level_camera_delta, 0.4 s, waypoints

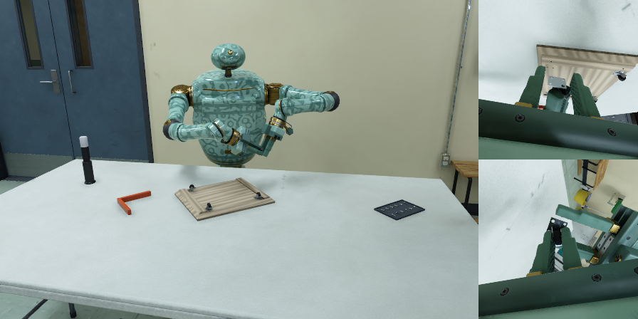R 76 434 1476, 81 50 29, 18 -69 70, 11. L 93 447 1489, -44 87 -23, 35 -7 -93, 36. Base. Camera 578, -1 30 95, 100 2 0

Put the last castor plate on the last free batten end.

R497500499500500500489 L514483504500500500500 B500500500
